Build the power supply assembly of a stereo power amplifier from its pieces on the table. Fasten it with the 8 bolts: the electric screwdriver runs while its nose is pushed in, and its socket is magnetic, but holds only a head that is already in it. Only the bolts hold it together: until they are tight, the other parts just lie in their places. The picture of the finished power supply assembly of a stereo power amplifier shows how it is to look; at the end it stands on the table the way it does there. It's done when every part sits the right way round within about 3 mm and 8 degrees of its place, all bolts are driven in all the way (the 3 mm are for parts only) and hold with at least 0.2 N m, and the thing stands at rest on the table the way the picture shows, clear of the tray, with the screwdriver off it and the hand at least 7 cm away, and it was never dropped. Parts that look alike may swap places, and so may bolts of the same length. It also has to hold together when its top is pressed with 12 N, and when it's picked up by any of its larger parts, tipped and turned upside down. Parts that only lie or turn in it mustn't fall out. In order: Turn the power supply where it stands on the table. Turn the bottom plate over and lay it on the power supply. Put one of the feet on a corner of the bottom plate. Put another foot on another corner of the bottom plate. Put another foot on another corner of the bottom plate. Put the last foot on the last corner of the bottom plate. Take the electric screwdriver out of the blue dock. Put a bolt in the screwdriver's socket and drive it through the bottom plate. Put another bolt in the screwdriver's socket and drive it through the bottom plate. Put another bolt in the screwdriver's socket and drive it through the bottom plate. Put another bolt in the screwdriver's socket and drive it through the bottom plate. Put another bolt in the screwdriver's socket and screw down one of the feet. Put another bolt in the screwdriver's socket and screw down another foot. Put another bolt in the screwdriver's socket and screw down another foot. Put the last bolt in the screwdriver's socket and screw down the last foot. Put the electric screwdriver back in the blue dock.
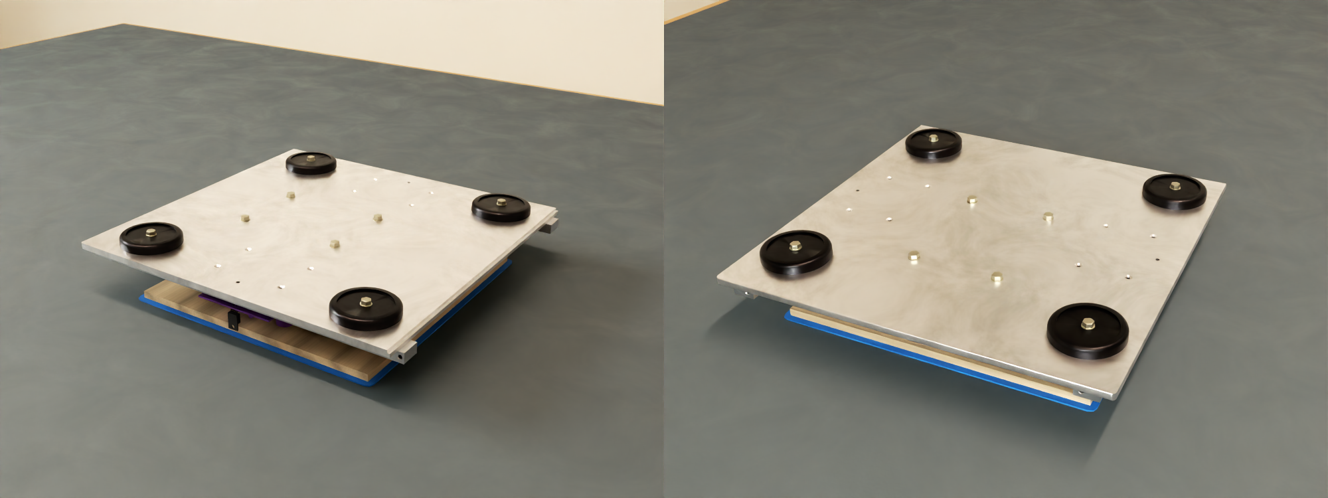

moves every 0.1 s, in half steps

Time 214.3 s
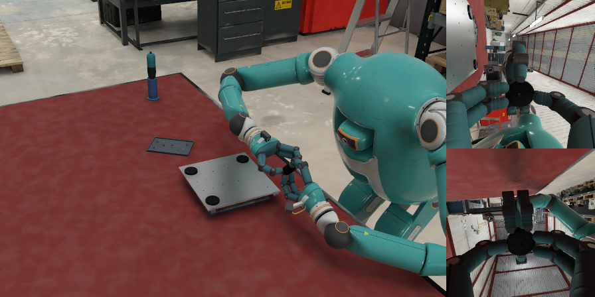C531 R548689535555515418583497556033t500474629i512524631m488524631e511677658 L547688536454474585512404477032t500525630i512476631m488476631e647709473

Lt500503500i500497500m500497500
Lt500504500i500496500m500496500
Lt500507500i500493500m500493500
Lm500494500
hold
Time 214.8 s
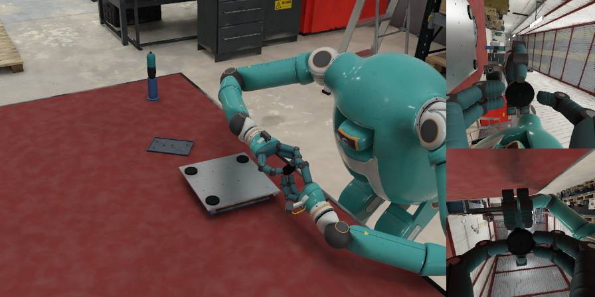C531 R548689535555515418583497556033t500474629i512524631m488524631e511677658 L547688536454474585512404477045t500532630i512470631m488470631e647709473

hold
hold
L500500497
L503502492
L509506481
R499500501t500506499 L515508469m500501500
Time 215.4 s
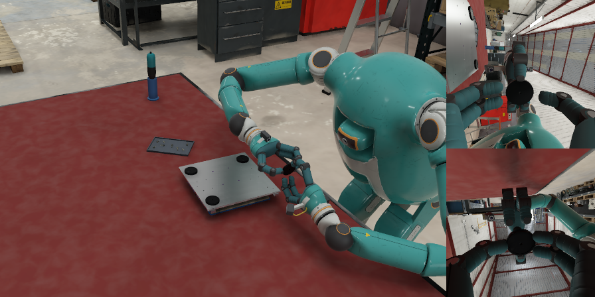C531 R548689535555515418583497556033t500474629i512524631m488524631e511678658 L548688535454474585512404477048t500533630i512469631m488468631e649709473

R497498506500500506500 L521510461494500497500
R491492514502498514500 L527510453485500492500e534452471
R488484519505494526500m500493497 L532506449474500486500
R488480522508490544500 L533500447461500479500
R486484524512484560500 L534496449451500474500
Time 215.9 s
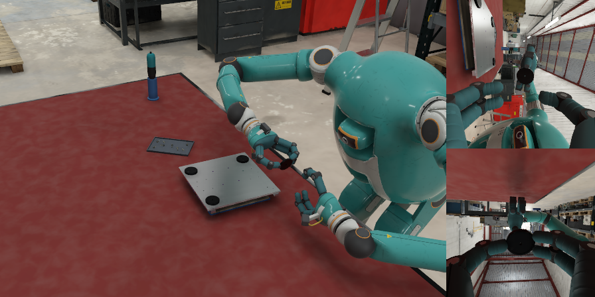C531 R545686539554529421580512559033t500474630i512524631m488524631e509665660 L556691521452496588502400496048t500533630i512469631m488469631e658692463

R486486524513478567500t500507497 L534494452446500471500
R488494522516474567500 L533496453444500470500
R489502521518470566500e495420469 L533496450444500470500
R489512518519466564500 L533496450446502468500
R489520518522460562500 L531496452446502468500
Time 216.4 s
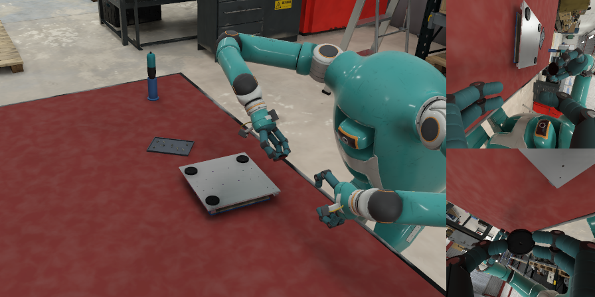C531 R542686545543566439547541578032t500474630i512524630m488524631e507642654 L564691509458548577478412542048t500533630i512469631m488469631e663653455

R488526519523458557500 L533498453446502471500
R489534518526454555500 L533498453444500470500
R491542517528452551500 L533500453444500470500
R489552518531450545500 L531502452444500470500
R489560518533450541500e503488424 L531504454444500470500
